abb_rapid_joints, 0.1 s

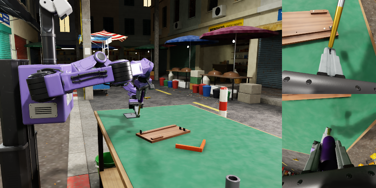R joints 100 4 87 70 -44 -75 -37, 521 162 994, -1 52 -85, -87 -43 -25, 31. L joints 124 38 8 86 43 -70 71, 520 255 853, 0 -79 -61, -100 -1 1, 2. Torso joints 695. Base. Camera 268 -1093 1203, 20 97 -15, 98 -20 0
T_ROB_R: MoveAbsJ [100.2,4.2,86.8,69.6,-43.9,-74.6,-37.4], vmax, fine, tool0;
T_ROB_R: g_MoveTo 31.3;
T_ROB_L: MoveAbsJ [124.0,38.0,7.7,85.8,42.5,-70.0,70.6], vmax, fine, tool0;
T_ROB_L: g_MoveTo 1.8;
Set_torso [695.0];
Set_base [0.0,0.0,0.0];

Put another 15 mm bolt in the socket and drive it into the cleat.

T_ROB_R: MoveAbsJ [101.3,3.9,85.1,69.2,-42.5,-73.3,-29.8], vmax, fine, tool0;
T_ROB_R: g_MoveTo 21.6;
T_ROB_L: MoveAbsJ [124.0,38.0,7.7,85.9,42.5,-70.0,70.6], vmax, fine, tool0;
T_ROB_L: g_MoveTo 0.0;
